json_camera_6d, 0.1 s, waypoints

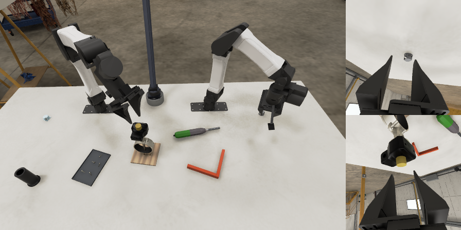R -140 9 641, 54 78 30, 60 -61 52, 40. L 445 1 844, 32 32 89, -88 -25 40, 43. Camera 717, -3 -66 -75
{"right": {"position": [-0.140, 0.009, 0.641], "rotation": [-0.592, 0.102, 0.800, 0.595, -0.613, 0.519], "gripper": 0.040}, "left": {"position": [0.445, 0.001, 0.844], "rotation": [-0.352, 0.913, -0.205, -0.881, -0.249, 0.403], "gripper": 0.043}}

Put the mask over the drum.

{"right": {"position": [-0.140, 0.010, 0.642], "rotation": [-0.594, 0.094, 0.799, 0.599, -0.611, 0.517], "gripper": 0.040}, "left": {"position": [0.447, -0.024, 0.875], "rotation": [-0.305, 0.944, -0.128, -0.909, -0.249, 0.334], "gripper": 0.043}}
